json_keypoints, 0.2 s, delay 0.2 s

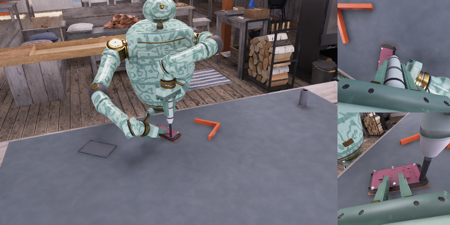R 512 -84 793, -54 69 -49, 78 62 1, 23. L 563 -50 913, 0 0 -100, 62 -79 0, 31. Base. Camera 1671 -249 1503, -87 15 -47, 20 98 -5
{"right": {"points": [577.4, -166.3, 851.3, 495.6, -97.6, 792.5, 529.3, -70.6, 793.1]}, "left": {"points": [563.7, -49.9, 1032.9, 579.3, -70.6, 912.9, 547.6, -30.1, 912.9]}, "base": [0.0, 0.0, 0.000]}

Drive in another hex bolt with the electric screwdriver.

{"right": {"points": [577.1, -166.4, 844.9, 495.7, -98.6, 784.5, 529.4, -71.7, 784.7]}, "left": {"points": [565.0, -50.2, 1027.2, 576.7, -66.7, 907.1, 551.3, -34.1, 907.2]}}
